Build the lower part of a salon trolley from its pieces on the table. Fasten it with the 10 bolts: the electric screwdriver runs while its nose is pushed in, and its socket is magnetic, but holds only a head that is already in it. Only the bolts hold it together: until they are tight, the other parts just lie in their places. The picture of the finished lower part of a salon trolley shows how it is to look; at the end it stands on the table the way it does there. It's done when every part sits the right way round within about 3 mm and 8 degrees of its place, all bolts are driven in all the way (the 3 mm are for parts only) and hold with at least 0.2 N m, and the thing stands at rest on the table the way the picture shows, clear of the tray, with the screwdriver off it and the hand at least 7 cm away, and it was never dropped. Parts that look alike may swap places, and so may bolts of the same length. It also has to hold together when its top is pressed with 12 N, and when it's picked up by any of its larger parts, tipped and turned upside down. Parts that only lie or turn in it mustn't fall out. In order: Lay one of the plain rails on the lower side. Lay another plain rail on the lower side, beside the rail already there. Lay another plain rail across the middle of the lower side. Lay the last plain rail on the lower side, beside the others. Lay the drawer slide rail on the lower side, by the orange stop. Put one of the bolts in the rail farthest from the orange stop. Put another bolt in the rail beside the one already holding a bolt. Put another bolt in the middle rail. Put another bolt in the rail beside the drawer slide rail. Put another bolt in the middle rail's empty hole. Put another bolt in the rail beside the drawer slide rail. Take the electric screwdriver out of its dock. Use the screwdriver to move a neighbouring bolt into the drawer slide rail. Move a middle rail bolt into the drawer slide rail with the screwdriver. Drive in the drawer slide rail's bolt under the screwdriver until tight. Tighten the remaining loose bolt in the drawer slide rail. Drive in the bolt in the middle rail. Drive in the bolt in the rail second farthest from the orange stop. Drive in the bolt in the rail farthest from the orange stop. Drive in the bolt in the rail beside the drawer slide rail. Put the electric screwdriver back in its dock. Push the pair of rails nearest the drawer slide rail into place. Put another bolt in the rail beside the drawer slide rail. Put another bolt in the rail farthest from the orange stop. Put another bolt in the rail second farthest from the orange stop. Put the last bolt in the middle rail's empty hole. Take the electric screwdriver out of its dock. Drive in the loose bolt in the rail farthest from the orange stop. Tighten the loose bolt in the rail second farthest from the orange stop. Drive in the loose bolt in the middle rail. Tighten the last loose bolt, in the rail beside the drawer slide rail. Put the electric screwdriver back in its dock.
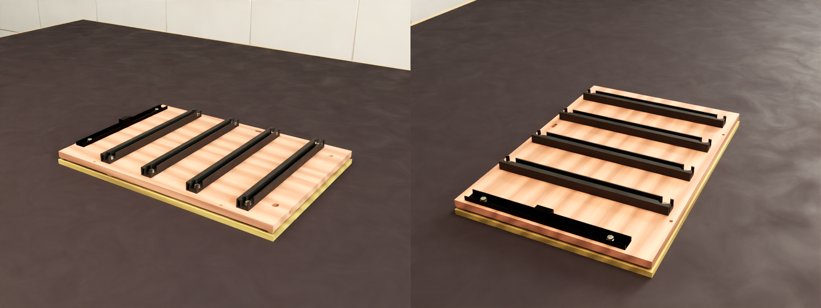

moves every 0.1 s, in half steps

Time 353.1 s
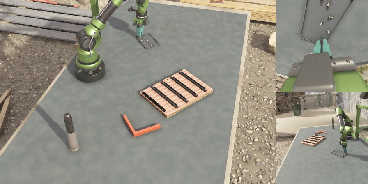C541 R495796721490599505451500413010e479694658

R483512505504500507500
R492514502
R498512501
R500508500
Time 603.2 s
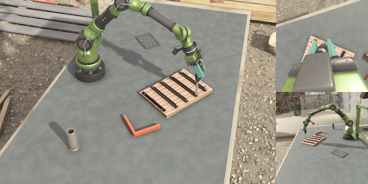C541 R571761578544588484464501407035e480690624

R501514502
R501514502
R501514502
hold
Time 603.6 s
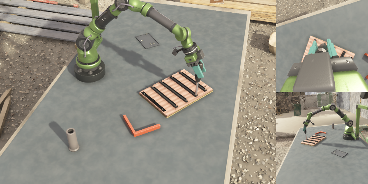C541 R571762578544588483464500407035e480690624

hold
R500512500
R500514500e506506506
hold
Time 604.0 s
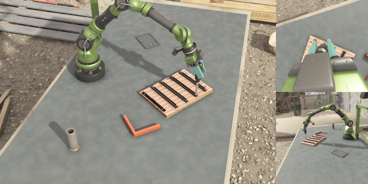C541 R571762578545588484464501407035e480690624

hold
hold
hold
hold
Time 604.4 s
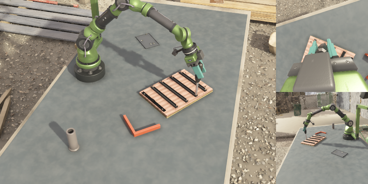C541 R571762578544588484464501407035e481690625

hold
hold
hold
hold
